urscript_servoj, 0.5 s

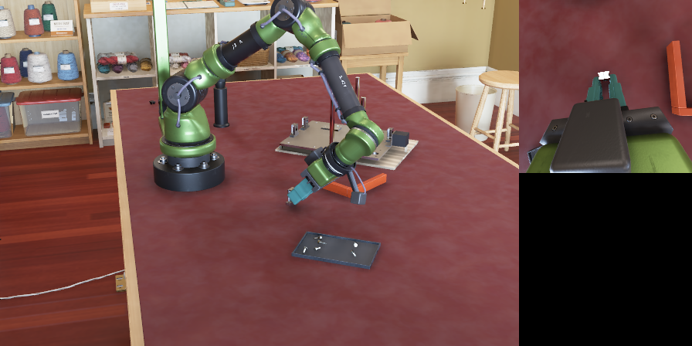R joints 28 50 -30 94 -130 -104 17, 205 -232 34, -45 52 -72, 76 65 0, 17. Camera -162 -1522 617, 20 91 -37, 98 -22 -1
servoj([0.4819, 0.8749, -0.5171, 1.6467, -2.2685, -1.8097, 0.2900])
rq_move(208)

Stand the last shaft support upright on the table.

servoj([0.4802, 0.9092, -0.5086, 1.6410, -2.2708, -1.8040, 0.2831])
rq_move(231)
